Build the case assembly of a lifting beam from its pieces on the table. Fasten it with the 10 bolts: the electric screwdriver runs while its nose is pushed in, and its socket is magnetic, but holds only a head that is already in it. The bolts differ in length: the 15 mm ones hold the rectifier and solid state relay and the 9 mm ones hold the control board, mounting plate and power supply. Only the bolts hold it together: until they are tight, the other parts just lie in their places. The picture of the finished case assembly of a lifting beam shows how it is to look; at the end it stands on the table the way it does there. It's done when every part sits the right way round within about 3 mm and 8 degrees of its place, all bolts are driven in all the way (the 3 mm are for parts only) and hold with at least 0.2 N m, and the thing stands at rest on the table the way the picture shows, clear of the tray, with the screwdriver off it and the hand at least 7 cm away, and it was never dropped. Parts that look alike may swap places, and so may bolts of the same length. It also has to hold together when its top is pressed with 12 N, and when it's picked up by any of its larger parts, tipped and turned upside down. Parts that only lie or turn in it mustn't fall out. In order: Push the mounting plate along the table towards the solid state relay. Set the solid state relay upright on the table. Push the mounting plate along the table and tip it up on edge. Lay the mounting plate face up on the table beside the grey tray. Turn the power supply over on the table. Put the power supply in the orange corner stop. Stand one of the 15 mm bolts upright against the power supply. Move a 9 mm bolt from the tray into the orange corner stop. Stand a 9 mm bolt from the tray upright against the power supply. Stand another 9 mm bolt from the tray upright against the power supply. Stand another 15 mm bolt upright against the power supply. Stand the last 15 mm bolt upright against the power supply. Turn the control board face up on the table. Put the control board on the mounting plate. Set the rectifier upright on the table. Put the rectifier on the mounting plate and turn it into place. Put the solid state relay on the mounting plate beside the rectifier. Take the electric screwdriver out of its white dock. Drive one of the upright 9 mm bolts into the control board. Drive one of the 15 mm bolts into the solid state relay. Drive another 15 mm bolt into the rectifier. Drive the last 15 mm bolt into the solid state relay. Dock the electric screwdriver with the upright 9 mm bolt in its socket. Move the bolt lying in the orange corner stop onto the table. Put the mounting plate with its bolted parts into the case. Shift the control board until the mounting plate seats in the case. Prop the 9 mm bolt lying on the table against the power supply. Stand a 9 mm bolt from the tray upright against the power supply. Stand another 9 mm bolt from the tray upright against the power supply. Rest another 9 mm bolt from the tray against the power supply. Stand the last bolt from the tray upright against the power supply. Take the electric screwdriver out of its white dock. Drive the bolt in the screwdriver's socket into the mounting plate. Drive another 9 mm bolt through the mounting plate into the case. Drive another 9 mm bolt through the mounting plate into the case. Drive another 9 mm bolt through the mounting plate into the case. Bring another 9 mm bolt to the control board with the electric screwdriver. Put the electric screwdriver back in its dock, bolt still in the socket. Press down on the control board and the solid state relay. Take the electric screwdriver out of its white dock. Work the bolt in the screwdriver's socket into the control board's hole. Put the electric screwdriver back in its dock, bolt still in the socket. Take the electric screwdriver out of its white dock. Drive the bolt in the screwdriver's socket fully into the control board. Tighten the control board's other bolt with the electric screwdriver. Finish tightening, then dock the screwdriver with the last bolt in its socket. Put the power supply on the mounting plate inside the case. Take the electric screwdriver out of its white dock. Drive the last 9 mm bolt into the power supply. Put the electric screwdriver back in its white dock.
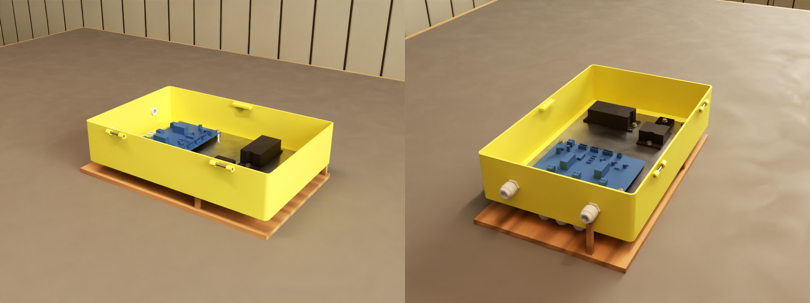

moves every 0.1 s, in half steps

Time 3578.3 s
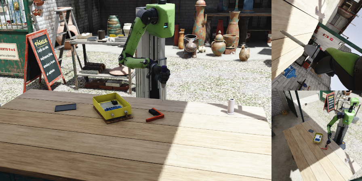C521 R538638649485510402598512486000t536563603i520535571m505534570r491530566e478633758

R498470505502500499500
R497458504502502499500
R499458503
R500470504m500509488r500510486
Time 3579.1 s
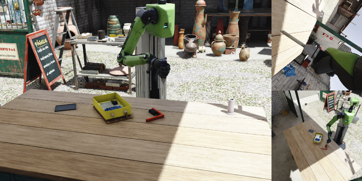C521 R537629649484510402598512485000t536563603i520535571m506534570r491530566e475630755

hold
Rr499511487 B500500503
R507500506i502510484 B500500510
R521500508499500498500 B500500522
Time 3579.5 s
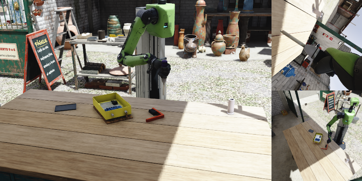C521 R539629649485509402598512486000t536563603i520535571m506534570r491530566e477631754

R541502512497498499500 B500500535
R557502513496498500500 B500500547
R562500515497500499500 B500500556
R560500516 B500500564
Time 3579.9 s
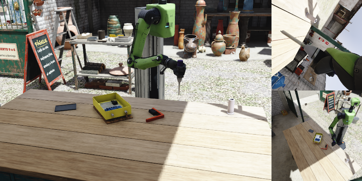C521 R570630653498506400599511499000t536563603i520535571m506534570r491530566e498637752

R552500517500500500500 B500500571
R543500517m499509488 B500500577
R537500518501500502500 B500500581
R528498518 B500500582
